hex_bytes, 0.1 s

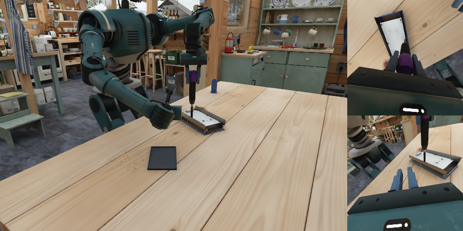R -21 302 848, 7 23 97, 100 1 -7, 14. L 84 225 1002, 0 100 0, -100 0 -7, 35. Base. Camera 436, 0 36 93, 100 0 0

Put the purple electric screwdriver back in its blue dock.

800800800800800800DEC7FC7F77897FF80280EFFF800800800
